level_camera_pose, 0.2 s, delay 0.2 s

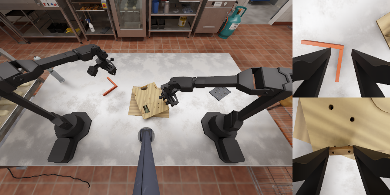R 135 591 309, 0 100 0, -38 0 92, 33. L -237 509 491, 11 99 14, 77 1 -64, 30. Head 0 60. Camera 1412, 0 87 50, 100 0 0
R534648327500600500462500592033 L441627373511599514577501436030 E500500

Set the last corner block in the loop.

R534649327500600500462500592023
